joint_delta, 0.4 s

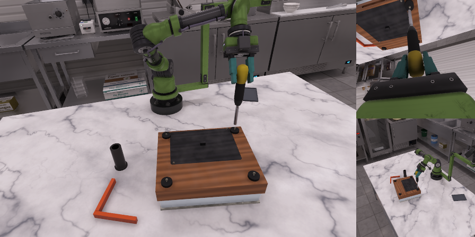R joints 27 53 111 99 138 -127 -48, 411 181 310, 58 -13 -81, 21 98 0, 39. Camera 941 -127 592, -80 16 -58, 23 97 -5

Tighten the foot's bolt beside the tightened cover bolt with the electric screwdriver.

R497499497501500501502490
